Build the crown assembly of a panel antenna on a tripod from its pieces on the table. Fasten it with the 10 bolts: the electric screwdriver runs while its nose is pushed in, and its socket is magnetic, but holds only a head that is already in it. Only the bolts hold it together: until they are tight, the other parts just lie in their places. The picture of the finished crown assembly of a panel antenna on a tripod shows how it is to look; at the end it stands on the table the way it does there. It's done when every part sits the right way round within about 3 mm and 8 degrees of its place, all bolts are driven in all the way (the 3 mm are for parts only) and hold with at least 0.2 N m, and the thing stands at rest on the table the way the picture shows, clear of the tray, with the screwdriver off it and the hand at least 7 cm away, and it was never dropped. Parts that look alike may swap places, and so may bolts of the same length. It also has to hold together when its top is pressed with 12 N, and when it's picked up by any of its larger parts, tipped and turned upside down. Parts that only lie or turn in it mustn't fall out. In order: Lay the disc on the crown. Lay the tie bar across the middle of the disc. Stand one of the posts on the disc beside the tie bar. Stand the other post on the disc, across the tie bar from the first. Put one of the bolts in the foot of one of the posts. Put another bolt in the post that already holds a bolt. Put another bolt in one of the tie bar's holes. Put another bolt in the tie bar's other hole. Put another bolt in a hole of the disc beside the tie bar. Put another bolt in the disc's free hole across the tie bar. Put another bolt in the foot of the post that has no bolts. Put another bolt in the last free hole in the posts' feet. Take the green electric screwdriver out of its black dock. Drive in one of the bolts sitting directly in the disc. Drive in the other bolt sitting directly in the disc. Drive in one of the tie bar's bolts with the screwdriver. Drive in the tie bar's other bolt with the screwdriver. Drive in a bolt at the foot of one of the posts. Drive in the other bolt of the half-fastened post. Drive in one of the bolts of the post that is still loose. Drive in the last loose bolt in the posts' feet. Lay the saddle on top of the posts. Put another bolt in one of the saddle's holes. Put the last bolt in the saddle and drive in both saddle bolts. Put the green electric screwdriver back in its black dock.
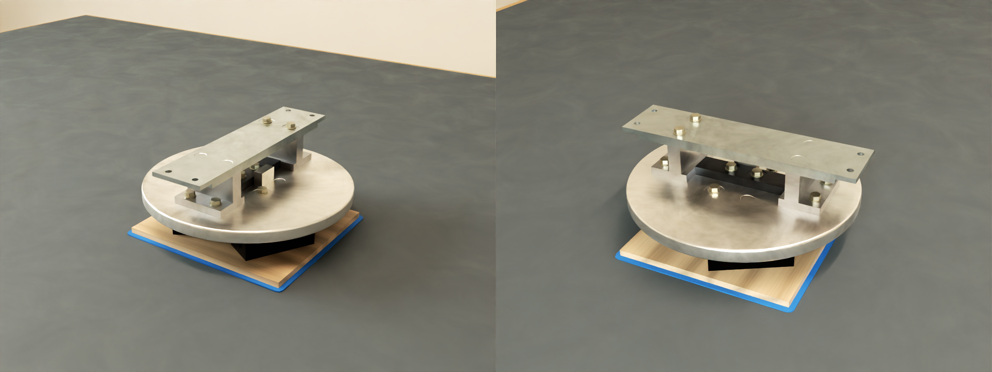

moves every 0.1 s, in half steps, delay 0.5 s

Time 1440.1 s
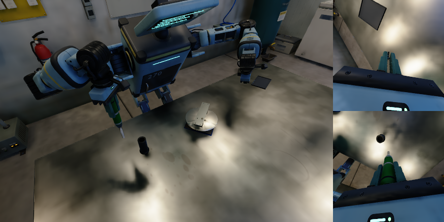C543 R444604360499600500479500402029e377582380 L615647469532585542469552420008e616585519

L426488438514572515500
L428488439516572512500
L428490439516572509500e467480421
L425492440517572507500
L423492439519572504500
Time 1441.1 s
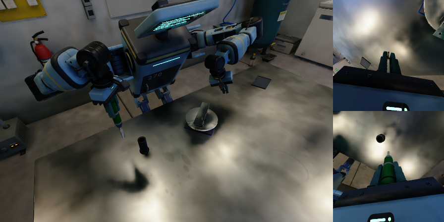C543 R444604360499600500479500402029e377583380 L571641434546588511417538541008e605573478

L426500438522572491500e432494440
L428500439521570488500
L428502442522568487500
L438510449519560487500
L448516456517550487500
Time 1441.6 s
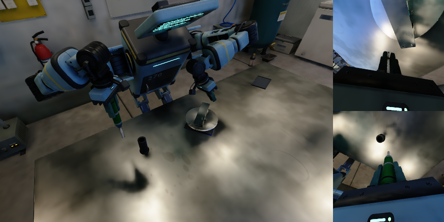C543 R444604360499600500479500402029e378584379 L551641417550586496465525590008e590571457

L463520470512536491500
L476522482506522495500
L489520492502512497500
L497516498
hold
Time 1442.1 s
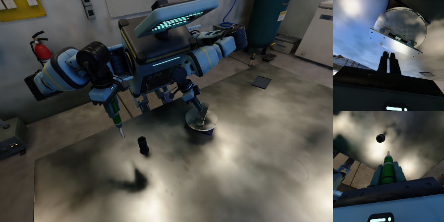C543 R444604360499600500479500402029e377583380 L532642402553583480526506596008e572571443

hold
L500500500
hold
hold
hold
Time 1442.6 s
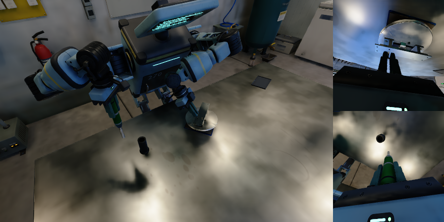C543 R444604360499600500479500402029e377583380 L528647398553581476541500591008e565574438

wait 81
L502502501
L503504500501500498500
L503508500501500496500
L500508500
L500508500
L500506500
L500506500
hold
L500502497
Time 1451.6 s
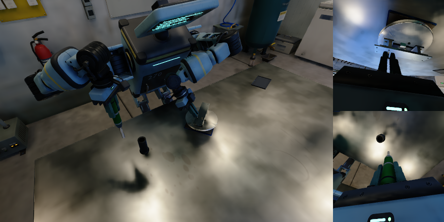C543 R444604360499600500479500402029e377583380 L528648398554581477541499591008e565575438

L501500498
L503500500
hold
L502500501
L500500503
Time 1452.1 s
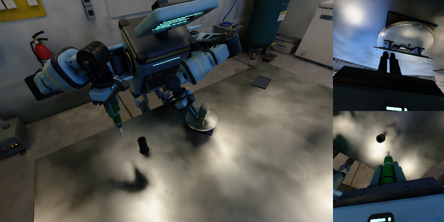C543 R444604360499600500479500402029e377583380 L528650398555580476541499591008e564576438

L498500503
hold
L497500500
L500502500
L501504498
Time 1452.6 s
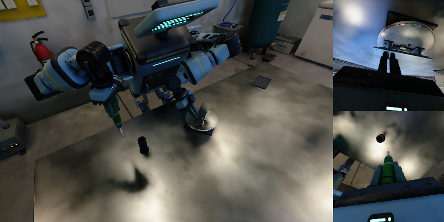C543 R444604360499600500479500402029e377583380 L528650398555580477541499591008e565576438

hold
hold
hold
hold
hold
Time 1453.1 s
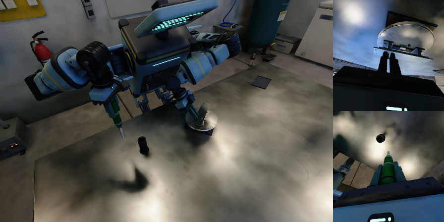C543 R444604360499600500479500402029e377583380 L528650398555580476541499591008e564576438

hold
hold
L502502501500500500514
L502502501500500500504
hold
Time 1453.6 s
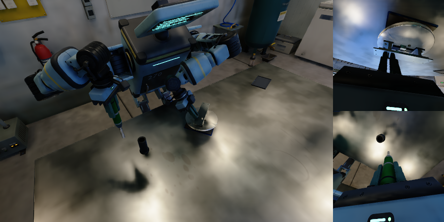C543 R444604360499600500479500402029e377583380 L528650398555580477541499591008e564576438

hold
hold
hold
hold
hold
hold
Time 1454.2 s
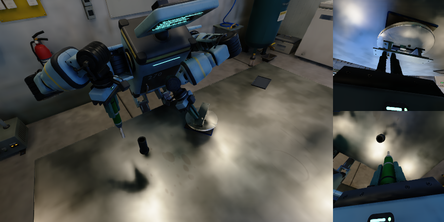C543 R444604360499600500479500402029e377583380 L528651398555580477541499591012e565576438

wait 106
R504498501 L500498500
R514494505500502500500 L500492500
R527490510500506500500 L503484502
R547484517500510500500 L508472509502500501500
R565480523500512500500 L518462516502500504500
R582478531500514500500e563464475 L534454525502500507500
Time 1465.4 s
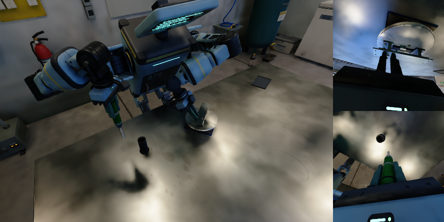C543 R444604360499600500479500402029e377583380 L528651398555580477541499591012e565576438

R592478533500516500500 L547452534504500511500e563466549
R594478534500518500500 L555450543505500514500
R595480533500518500500 L560450547507498515500
R595484533501518498500 L566452551508498513500
R597488534501518498500 L568452553507500515500
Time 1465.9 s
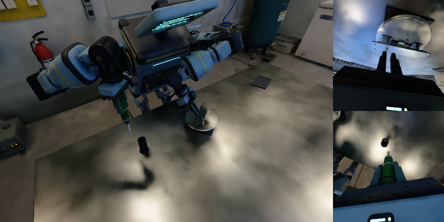C543 R454601364499600500473500404029e385580375 L530645400554581477541499591012e568573440

R596492536500518500500e587468500 L567454554507500515500
R594496537500518500500 L568458555507500515500e562496598
R593498536500518500500 L567462557507498515500
R594502534500518500500 L566464556507498515500
R594508534500518500500 L567466554509500514500
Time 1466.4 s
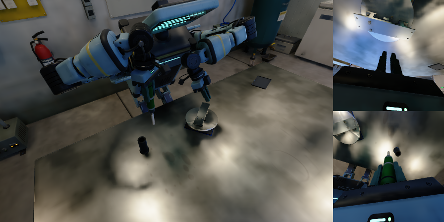C543 R477597372498600501459500409029e408569370 L544633410544588481540499591012e588566458

R594512537500518500500e589486521 L568468555508500516500
R594514537500518500500 L567472557508500516500
R588518535501516498500 L566476556507500515500
R574528527501514498500 L568478553507500515500e514526585
R557530520500512500500e550506520 L571480552508498516500
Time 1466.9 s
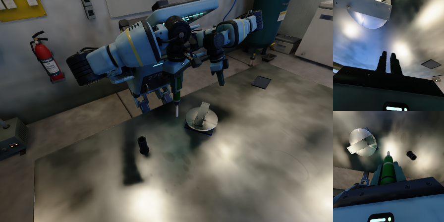C543 R506596382498600501442500418029e433563371 L564620426530594486540500591012e605566485

R537530515500508500500 L573484556508498516500
R520526510 L567488554507500515500
R509520504 L556490546506500512500
R503510500 L544492535506500509500
R500504500 L531494525504500505500
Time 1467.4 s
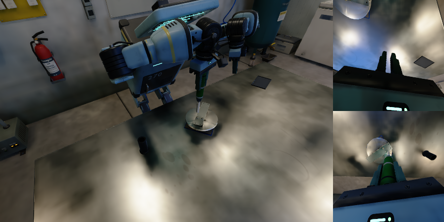C543 R528600391498600502431501428029e456562377 L581613440517598492541501591012e613573510

R500500500500502500500 L518496516503500502500
hold
hold
hold
hold
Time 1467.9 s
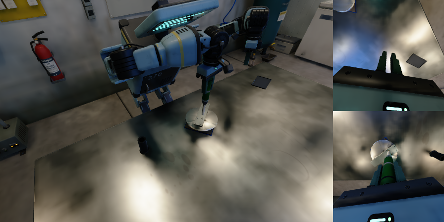C543 R536608394499600502427500431029e461564378 L598609454503600498540501591012e614581526

hold
hold
hold
hold
hold
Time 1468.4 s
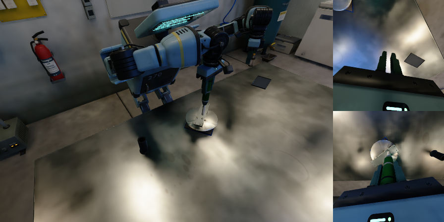C543 R536608394499600502427500432029e461564378 L602608457501600500540500591012e614581527

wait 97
R499502502
R499508502
R499514502498500499500
R499518502
R497518500
R500512500
R500508500
R500508500
R500506500
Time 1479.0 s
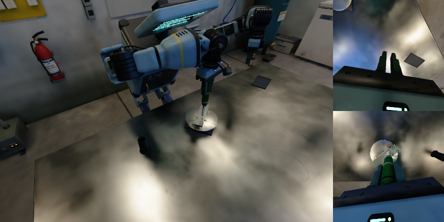C543 R536610394499600502427500432029e461565378 L602608457501600500540500591012e614581527

R500504500
R500502500
hold
R500502500
hold
